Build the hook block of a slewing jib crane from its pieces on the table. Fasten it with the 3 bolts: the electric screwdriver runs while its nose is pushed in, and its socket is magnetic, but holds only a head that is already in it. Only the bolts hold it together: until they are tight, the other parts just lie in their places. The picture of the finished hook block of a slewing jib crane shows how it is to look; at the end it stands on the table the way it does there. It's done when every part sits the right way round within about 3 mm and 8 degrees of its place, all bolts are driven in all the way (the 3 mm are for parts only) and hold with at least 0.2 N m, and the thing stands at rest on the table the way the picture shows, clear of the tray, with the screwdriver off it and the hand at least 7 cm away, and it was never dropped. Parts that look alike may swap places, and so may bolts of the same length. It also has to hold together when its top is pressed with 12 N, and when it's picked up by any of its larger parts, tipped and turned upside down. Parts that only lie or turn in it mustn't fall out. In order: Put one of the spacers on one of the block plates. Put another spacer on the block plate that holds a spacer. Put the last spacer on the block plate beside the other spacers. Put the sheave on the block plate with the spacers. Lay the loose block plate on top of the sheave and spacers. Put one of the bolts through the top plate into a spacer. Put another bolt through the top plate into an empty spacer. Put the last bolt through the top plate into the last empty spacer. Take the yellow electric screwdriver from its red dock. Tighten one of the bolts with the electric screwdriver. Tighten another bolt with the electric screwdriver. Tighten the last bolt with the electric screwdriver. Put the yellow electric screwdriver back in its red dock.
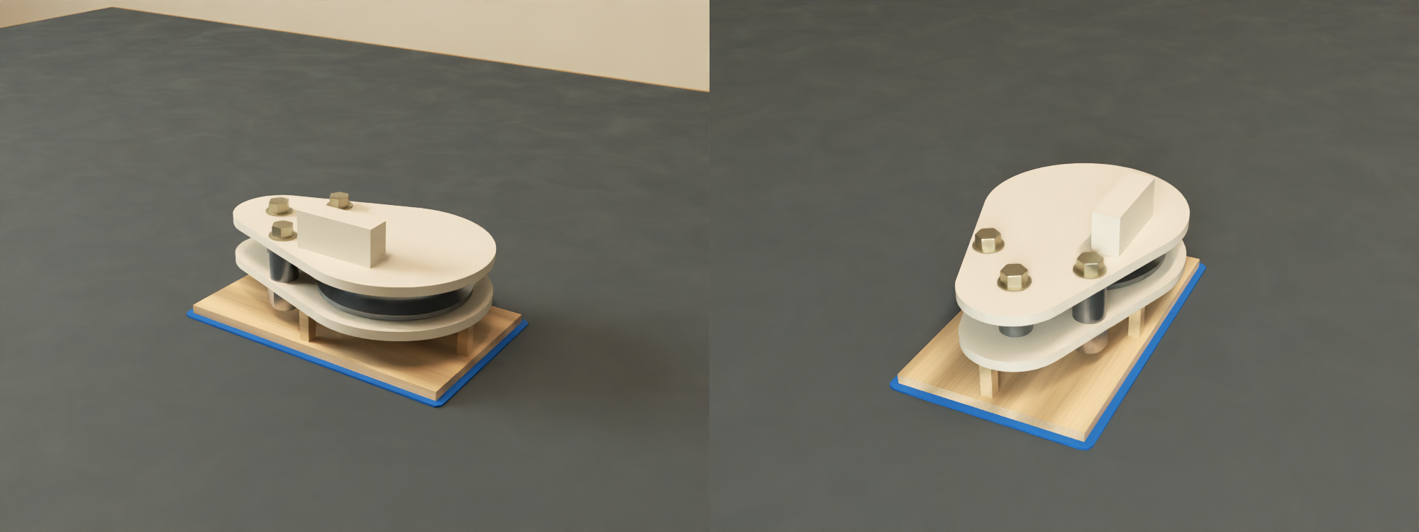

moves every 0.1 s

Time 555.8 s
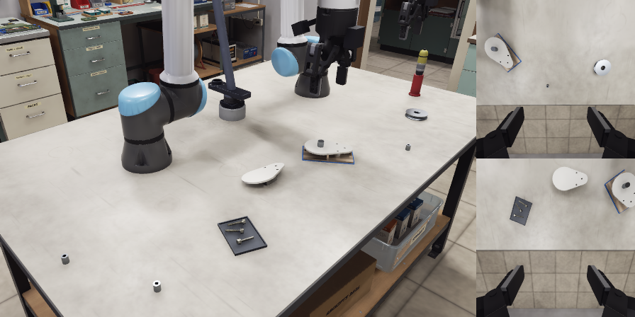C530 R545575450500600500570500571085 L626574562501600501570499571085

hold
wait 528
R499501499 L500501500
R495504497 L500507497
R490508493 L501515494501500501500
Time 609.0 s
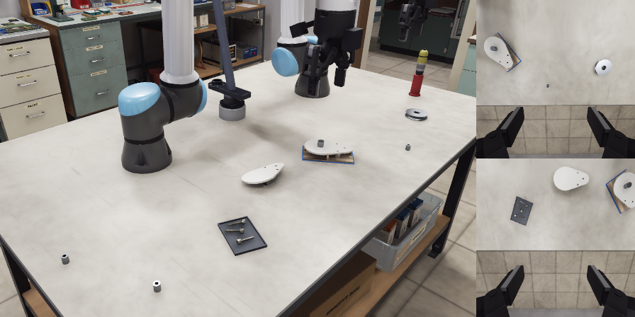C530 R544576449500600499570500571085 L626576561500600501570499571085

R482513488501500501500 L503525491503500502500
R475517483502500502500 L505535489504500504494
R471522479503500503500 L505543486506500507500
R469525478503500504500 L506546484507500508482
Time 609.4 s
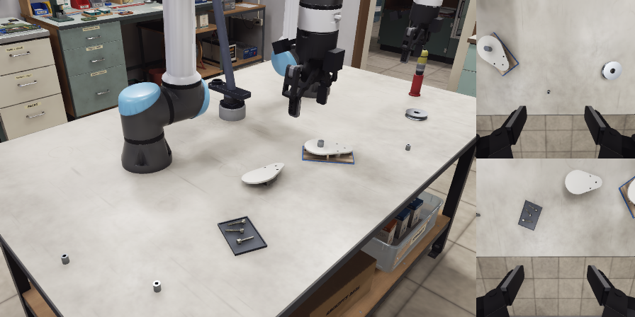C530 R532584441497600503570500571085 L629592556492599509570499571071

R467527477504500505500 L506548484508500508500
R467525478505500505490 L506546485508500508486
R466526477505500505500 L506548485509500509500
R467526478504500505489 L505547486508500509487
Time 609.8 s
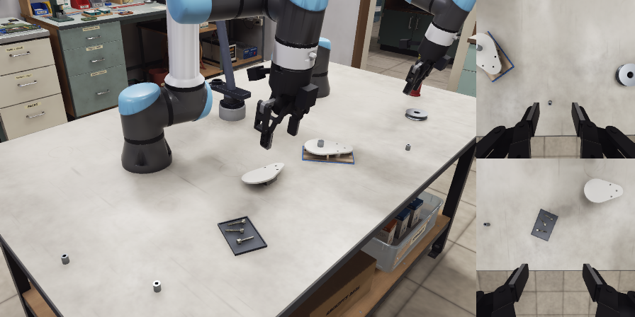C530 R518596431490599510570499571067 L631613550480595522570499571039

R466527477505500506500 L505547486508500509500
R465527476505500506492 L506547486508500508500
R466526476505500506500 L506544486508500507500
R466525477504500506491 L505540487507500507500
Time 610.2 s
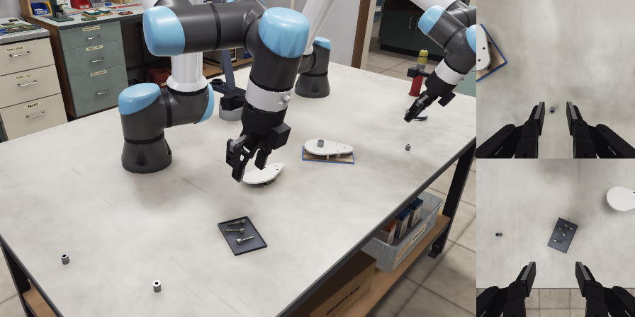C530 R503608421482597518570500571049 L633633544468589533570499571032

R466525478504500505500 L504534490504500505500
R465526478505500505491 L503530493502500503500
R465527478505500506500 L502522496
R468526479504500506493 L500514498
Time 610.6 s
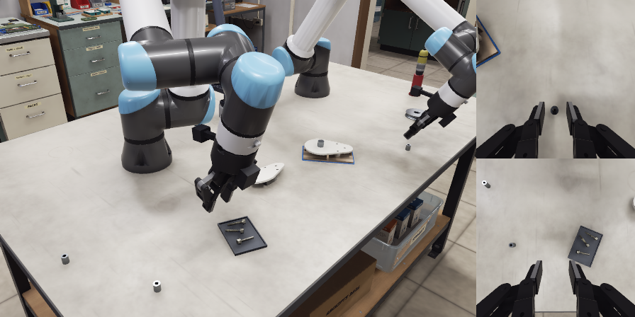C530 R489618412476594524570499571039 L635644541464586536571499571032

R467526478504500506500 L500507499
R465526477504499505500
R465526477504499505500
R468525478504500505500
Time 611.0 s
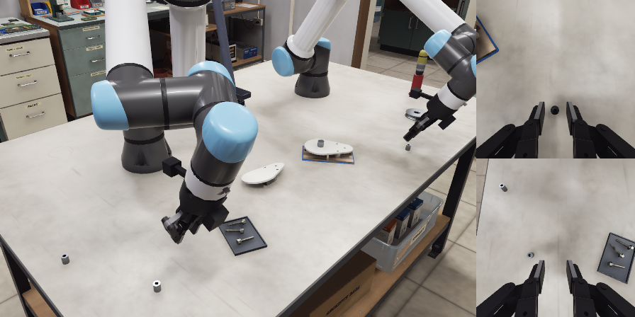C530 R473630401468589531570500571032 L635646541465587536571499571032

R470525480504500504500
R473525483502500503500
R480523487501500502500
R486521491500500502500
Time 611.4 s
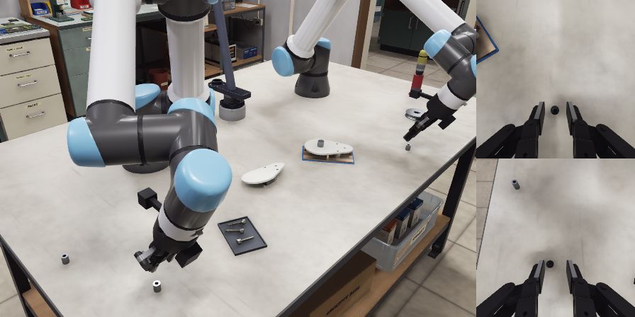C530 R462641394465587535570499571032 L635646541465587536571499571032

R492517494
R497512498
R500506499
R501501500
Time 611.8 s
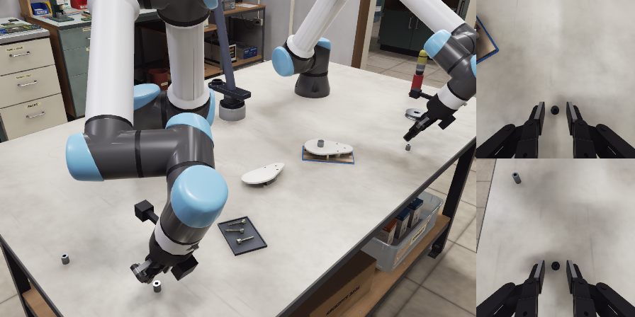C530 R461645393464587535570501571032 L635646541465587536571499571032

hold
hold
R500500500
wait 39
R500501500
R499504501
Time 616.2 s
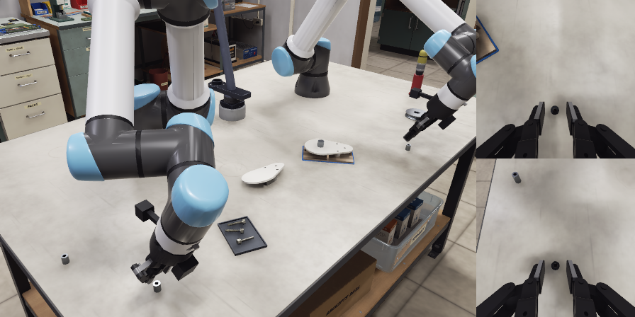C530 R461646393464587534570501571032 L635646541465587536571499571032

R499508501
R499511500
R500513500
R500512500
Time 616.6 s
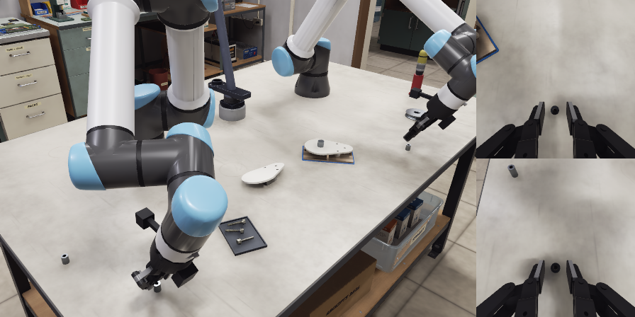C530 R461651393464587535570501571032 L635646541465587536571499571032

R500510500
R500507500
R500505500
hold
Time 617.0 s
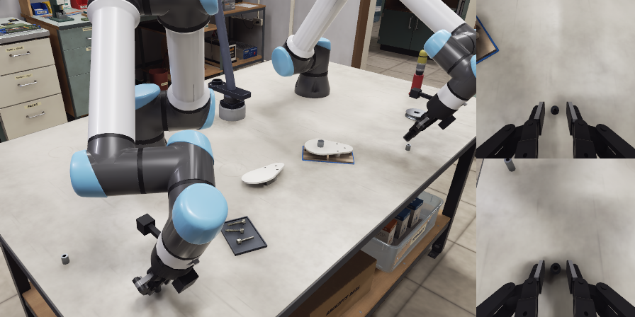C530 R461653393464587535570501571032 L635646541465587536571499571032

hold
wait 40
R500500500500500500468
hold
hold
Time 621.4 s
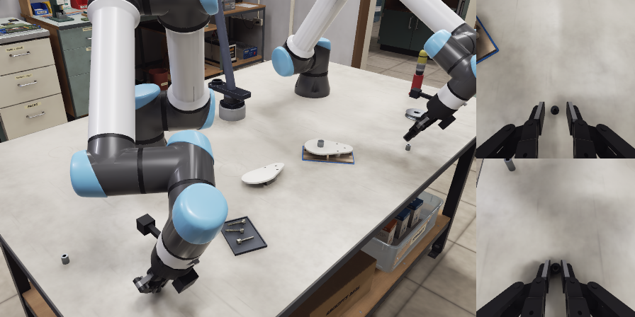C530 R461653393464587534570501571014 L635646541465587536571499571032

hold
hold
R500496501
R501489502
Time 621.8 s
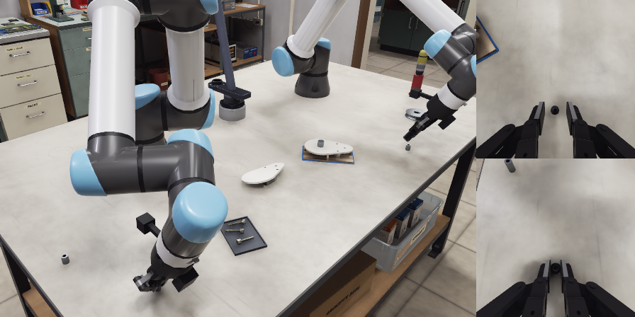C530 R461652393464587534570501571014 L635646541465587536571499571032

R508483509
R517482519
R526486528
R532492535
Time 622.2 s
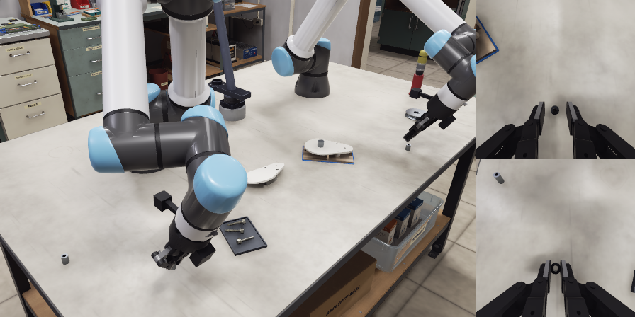C530 R469646403464587534570501571014 L635646541465587536571499571032

R534496538501500500500
R534497538
R534497538
R534497538
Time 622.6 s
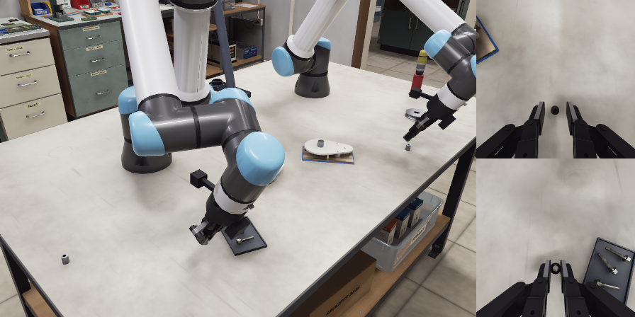C530 R484644420464587534570501572014 L635646541465587536571499571032

R535497539
R535498540
R533498539
R533497539
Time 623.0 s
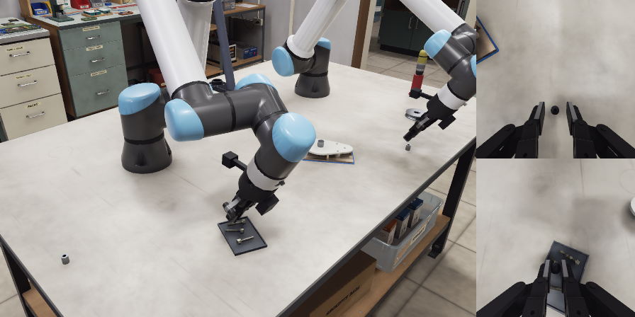C530 R499643437464587534570501572014 L635646541465587536571499571032

R535496539
R535496539
R535497539
R536497540
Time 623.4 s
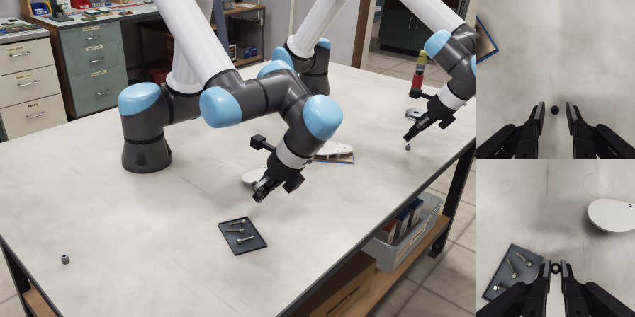C530 R513642452464587534570501572014 L635646541465587536571499571032

R536497540
R536497540
R534497538
R534497539
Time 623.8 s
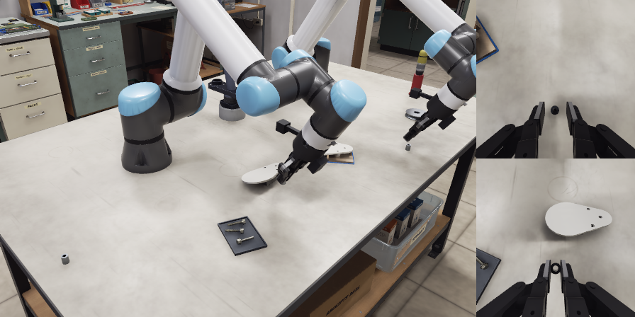C530 R530640472464587534570501572014 L635646541465587536571499571032

R533497538
R534497539
R534497539
R534497538
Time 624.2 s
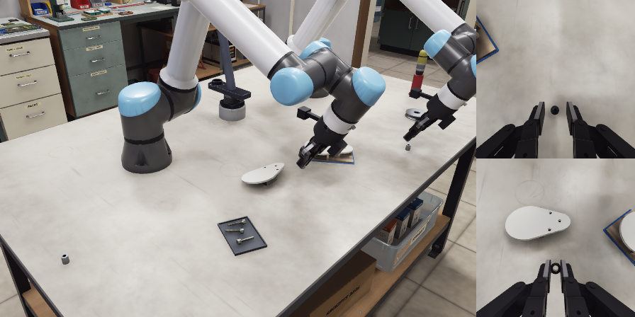C530 R545639490464587534570501572014 L635646541465587536571499571032

R534497538
R534496539
R533496537
R534496538
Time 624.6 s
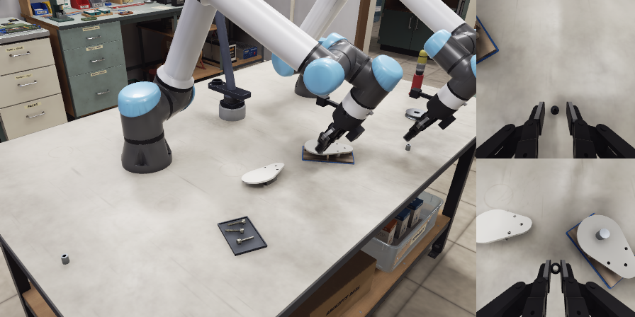C530 R560637507464587534570501572014 L635646541465587536571499571032

R533499537
R531501534
R528504530
R522508523
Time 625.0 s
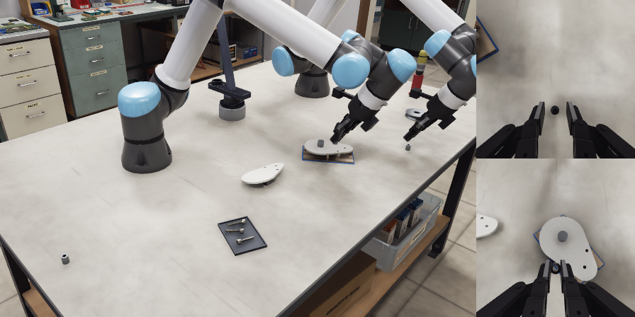C530 R572638521464587534570501572014 L635645541465587536571499571032

R514512515501500499500
R507514507
R502510501
hold
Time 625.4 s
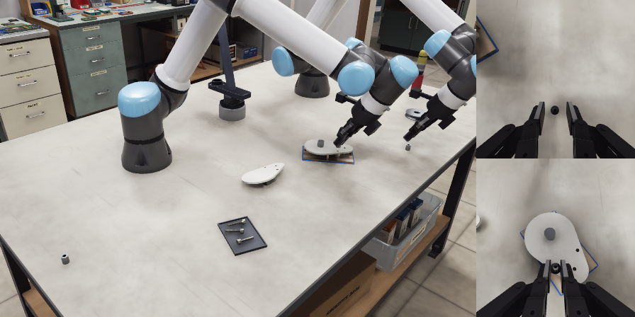C530 R575643524464587535570500572014 L635646541465587536571499571032

hold
hold
hold
R500500500
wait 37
R500503500
R500505501499499499500
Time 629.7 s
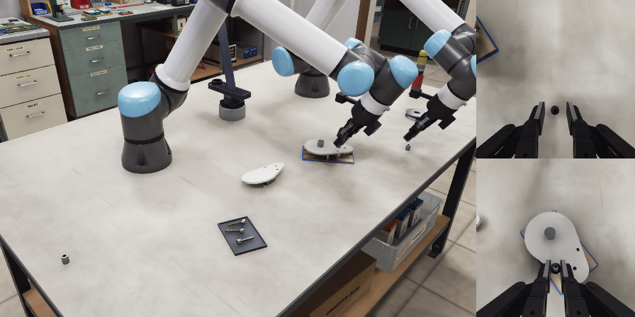C530 R575643524465587535570500572014 L635646541465587536571499571032

R499506501
R500505500
R500504500
R500503500
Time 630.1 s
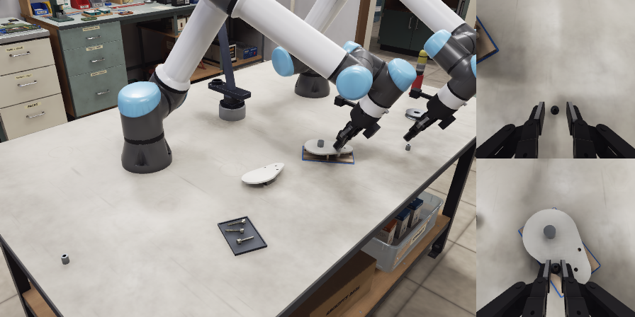C530 R575645524465587534569500572014 L635646541465587536571499571032

R500503500
R500503500
R500502501
R500502501
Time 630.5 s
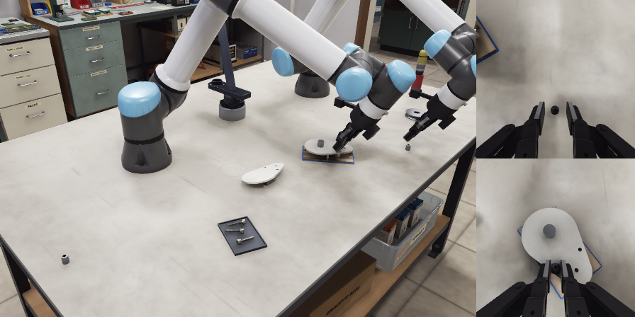C530 R575646524465587534569500572014 L635646541465587536571499571032

R500500500
hold
hold
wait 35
R500500500500500500514
